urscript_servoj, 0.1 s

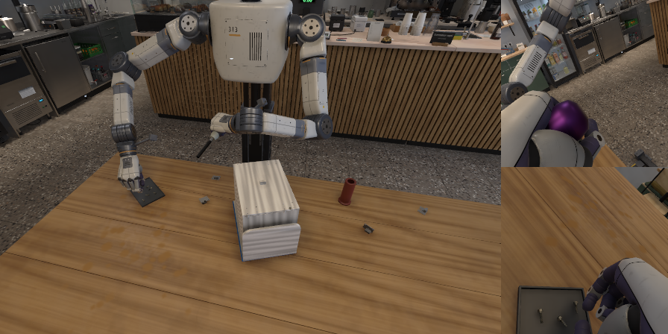R joints 26 64 -60 91 66 -22 3, 496 -340 40, 0 9 -100, 92 39 3, 3, tips 17 34 107, 18 60 108, 6 44 74, -10 40 66, -21 39 59. L joints 26 14 -39 103 89 -93 -42, 328 -44 232, -43 -23 -87, 25 90 -36, 0, tips 36 -63 103, 19 -34 73, 5 -34 71, -9 -31 64, -22 -30 61. Torso joints 795. Base. Camera 1101 232 712, -77 -17 -62, -22 98 0
servoj([0.4505, 1.1109, -1.0494, 1.5844, 1.1541, -0.3887, 0.0496]) # right
rq_move(246) # right
set_thumb([0.017, 0.034, 0.107]) # right
set_index([0.018, 0.060, 0.108]) # right
set_middle([0.006, 0.044, 0.074]) # right
set_ring([-0.010, 0.040, 0.066]) # right
set_little([-0.021, 0.039, 0.059]) # right
servoj([0.4617, 0.2393, -0.6743, 1.8059, 1.5471, -1.6185, -0.7249]) # left
rq_move(255) # left
set_thumb([0.036, -0.063, 0.103]) # left
set_index([0.019, -0.034, 0.073]) # left
set_middle([0.005, -0.034, 0.071]) # left
set_ring([-0.009, -0.031, 0.064]) # left
set_little([-0.022, -0.030, 0.061]) # left
set_torso([0.795])
set_base([0.000, 0.000, 0.0000])

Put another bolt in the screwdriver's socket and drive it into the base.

servoj([0.4506, 1.1116, -1.0491, 1.5853, 1.1547, -0.3891, 0.0503]) # right
rq_move(245) # right
set_thumb([0.018, 0.033, 0.107]) # right
set_middle([0.006, 0.044, 0.075]) # right
servoj([0.4629, 0.2402, -0.6744, 1.8106, 1.5451, -1.6180, -0.7238]) # left
set_thumb([0.034, -0.074, 0.097]) # left
set_index([0.022, -0.044, 0.054]) # left
set_middle([0.007, -0.042, 0.055]) # left
set_ring([-0.011, -0.041, 0.054]) # left
set_little([-0.021, -0.040, 0.050]) # left
set_base([0.000, 0.000, -0.0002])
